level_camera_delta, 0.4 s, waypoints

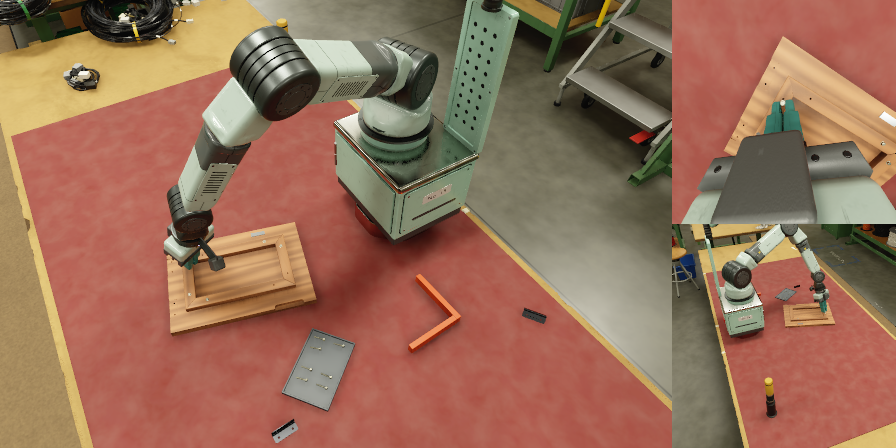R -332 872 652, -27 95 17, 56 0 83, 6. Camera 1690, -1 76 65, 100 1 0

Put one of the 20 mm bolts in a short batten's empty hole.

R498502500500500500494
